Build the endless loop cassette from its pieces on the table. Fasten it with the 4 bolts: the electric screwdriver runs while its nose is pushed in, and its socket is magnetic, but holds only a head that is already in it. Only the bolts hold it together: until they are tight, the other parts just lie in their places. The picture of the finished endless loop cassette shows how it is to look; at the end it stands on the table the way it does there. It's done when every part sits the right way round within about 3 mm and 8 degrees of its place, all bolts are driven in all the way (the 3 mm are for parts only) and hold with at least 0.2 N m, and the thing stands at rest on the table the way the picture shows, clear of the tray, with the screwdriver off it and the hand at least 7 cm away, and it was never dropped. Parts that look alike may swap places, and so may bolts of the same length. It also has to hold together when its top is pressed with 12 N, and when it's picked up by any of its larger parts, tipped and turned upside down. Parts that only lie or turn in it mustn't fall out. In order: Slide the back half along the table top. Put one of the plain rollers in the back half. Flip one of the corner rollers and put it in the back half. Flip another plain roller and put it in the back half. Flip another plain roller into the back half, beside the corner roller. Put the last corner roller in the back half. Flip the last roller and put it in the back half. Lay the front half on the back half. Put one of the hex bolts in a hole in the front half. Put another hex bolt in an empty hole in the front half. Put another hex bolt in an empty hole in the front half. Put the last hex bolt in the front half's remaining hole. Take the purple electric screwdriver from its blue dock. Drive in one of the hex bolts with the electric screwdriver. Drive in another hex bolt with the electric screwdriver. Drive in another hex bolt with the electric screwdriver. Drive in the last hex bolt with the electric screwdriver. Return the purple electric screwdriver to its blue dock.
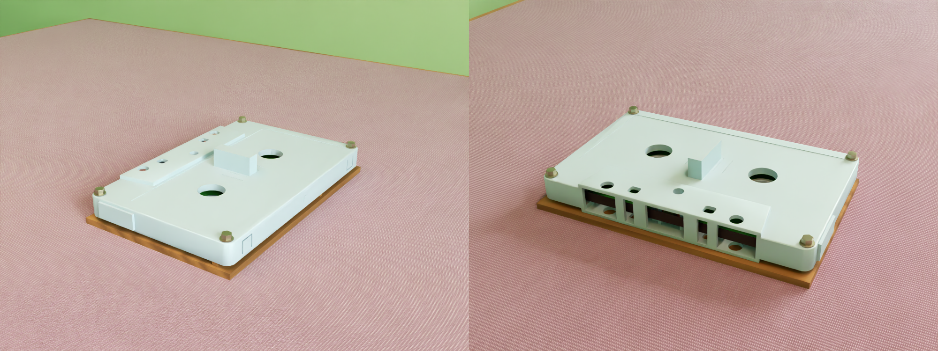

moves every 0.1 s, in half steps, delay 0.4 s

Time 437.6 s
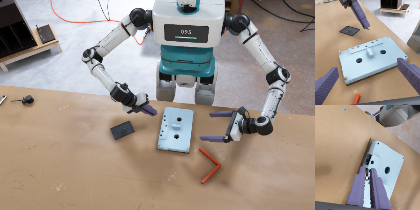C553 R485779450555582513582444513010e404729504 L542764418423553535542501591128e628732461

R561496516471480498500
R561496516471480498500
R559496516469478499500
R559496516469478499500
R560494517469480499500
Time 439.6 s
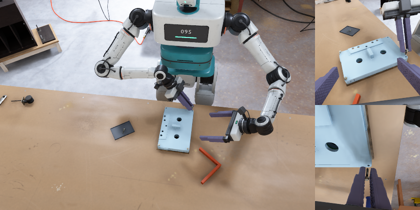C553 R531788463557578473542501591010e418741495 L542764418423553535542501591128e628731461

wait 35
R502504501
R503508502
R504508500
R501506498
R500504500
R500504500
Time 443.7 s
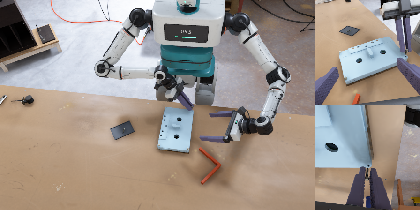C553 R531789463557578473542501591010e418741495 L542764418423553535542501591128e628731461

hold
R502504501
R500504500
R500504500
R500504500
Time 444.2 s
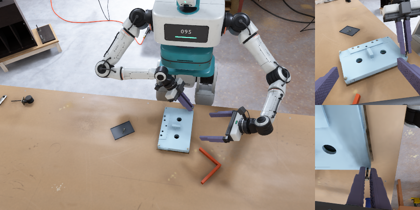C553 R531790463557578473542501591010e418742495 L542764418423553535542501591128e628731461

R500504500
hold
hold
hold
hold
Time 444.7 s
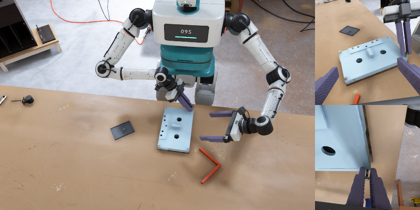C553 R532791463557578473542501591010e419742496 L542764418423553535542501591128e628731461

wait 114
R500500500500500500514
R500500500500500500508
hold
hold
hold
R500488500503504499500
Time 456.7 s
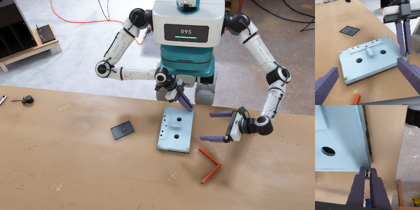C553 R532791463557578473542501591010e419742496 L542764418423553535542501591128e628731461

R500472500506508499500
R500464500508514498500
R500464500514524497500
R498464499518530497500
R498466499519532496500
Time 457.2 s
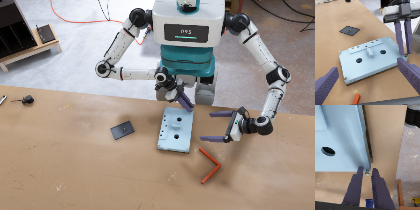C553 R532790463556578473544499590018e419742495 L542764418423553535542501591128e628731461

R498466499518532495500
R499468502518532495500
R496472500518532495500
R489480495518532495500
R481490493517532496500
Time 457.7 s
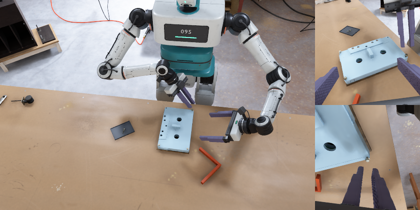C553 R531780462552580471564486575018e423743492 L542764418423553535542501591128e628731461

R474500493517532496500
R470504491516534494500
R467504488516534494500
R464504489515534495500
R464504489515534495504
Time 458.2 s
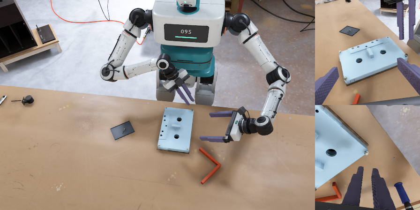C553 R528774461547583469582472549018e425745492 L542764418423553535542501591128e628731461

R466504490514534493500
R468504491514534493500e490510522
R467504488513534494500
R469506489513534494500
R469506489512534493497
